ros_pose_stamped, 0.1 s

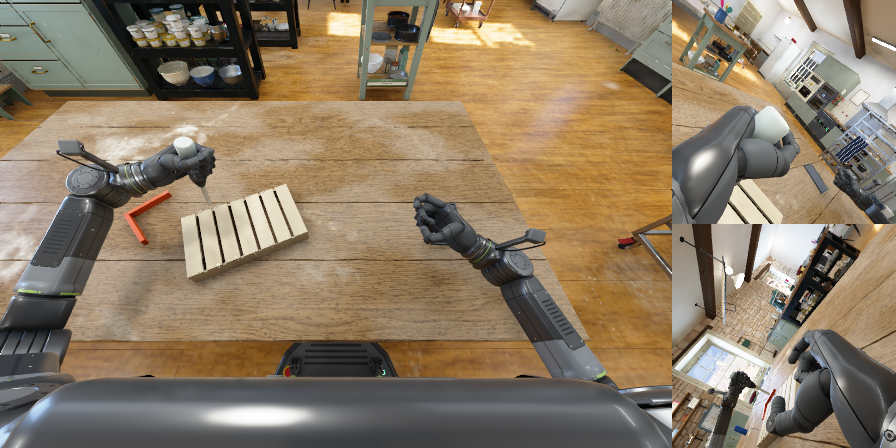R 373 -170 925, -6 98 21, 100 6 0, 30, tips 16 16 107, 16 78 107, 6 44 74, -10 40 66, -21 39 59. L 458 252 992, -21 -97 -13, -97 22 -13, 0, tips 35 -63 103, 20 -37 69, 6 -35 69, -9 -31 64, -22 -30 62. Base. Head 0 53. Camera 101 1 1326, 53 0 -85, 0 -100 0
right_pose: {position: {x: 0.3729, y: -0.1700, z: 0.9249}, orientation: {x: -0.429, y: -0.458, z: -0.533, w: 0.568}}
right_gripper: {position: 0.0298}
right_thumb: {thumb_x: 0.0159, thumb_y: 0.0160, thumb_z: 0.1069}
right_index: {index_x: 0.0160, index_y: 0.0777, index_z: 0.1073}
right_middle: {middle_x: 0.0058, middle_y: 0.0439, middle_z: 0.0742}
right_ring: {ring_x: -0.0100, ring_y: 0.0400, ring_z: 0.0659}
right_little: {little_x: -0.0211, little_y: 0.0391, little_z: 0.0593}
left_pose: {position: {x: 0.4579, y: 0.2521, z: 0.9918}, orientation: {x: 0.434, y: -0.613, z: 0.448, w: 0.484}}
left_gripper: {position: 0.0000}
left_thumb: {thumb_x: 0.0349, thumb_y: -0.0633, thumb_z: 0.1028}
left_index: {index_x: 0.0199, index_y: -0.0367, index_z: 0.0688}
left_middle: {middle_x: 0.0056, middle_y: -0.0352, middle_z: 0.0687}
left_ring: {ring_x: -0.0088, ring_y: -0.0315, ring_z: 0.0644}
left_little: {little_x: -0.0217, little_y: -0.0300, little_z: 0.0624}
base: {forward: 0.0000, left: 0.0000, turn_left: 0.000}
head: {pan: 0.001, tilt: 0.931}

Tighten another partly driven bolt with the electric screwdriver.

right_pose: {position: {x: 0.3729, y: -0.1704, z: 0.9248}, orientation: {x: -0.429, y: -0.457, z: -0.533, w: 0.568}}
right_gripper: {position: 0.0294}
right_thumb: {thumb_x: 0.0152, thumb_y: 0.0160, thumb_z: 0.1068}
right_index: {index_x: 0.0156, index_y: 0.0777, index_z: 0.1072}
right_middle: {middle_x: 0.0058, middle_y: 0.0440, middle_z: 0.0743}
right_ring: {ring_x: -0.0100, ring_y: 0.0399, ring_z: 0.0659}
right_little: {little_x: -0.0205, little_y: 0.0393, little_z: 0.0592}
left_pose: {position: {x: 0.4658, y: 0.2723, z: 1.0017}, orientation: {x: 0.400, y: -0.583, z: 0.475, w: 0.525}}
left_thumb: {thumb_x: 0.0340, thumb_y: -0.0653, thumb_z: 0.1017}
left_index: {index_x: 0.0209, index_y: -0.0456, index_z: 0.0558}
left_middle: {middle_x: 0.0055, middle_y: -0.0461, middle_z: 0.0596}
left_ring: {ring_x: -0.0103, ring_y: -0.0435, ring_z: 0.0535}
left_little: {little_x: -0.0225, little_y: -0.0410, little_z: 0.0482}
